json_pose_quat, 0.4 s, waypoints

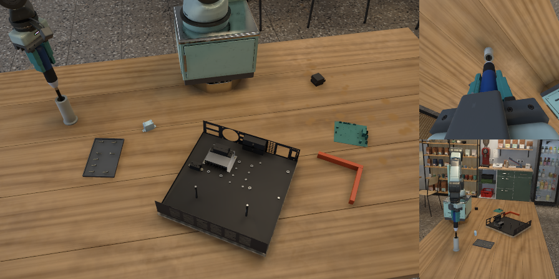R 140 -521 242, 0 1 -100, -83 56 0, 32. Camera 1050 -164 892, -64 8 -76, 15 99 -2
{"arm": {"position": [0.140, -0.521, 0.242], "rotation": [0.004, -0.468, 0.884, 0.003], "gripper": 0.032}}

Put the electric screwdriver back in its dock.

{"arm": {"position": [0.140, -0.521, 0.202], "rotation": [0.004, -0.488, 0.873, 0.005], "gripper": 0.022}}
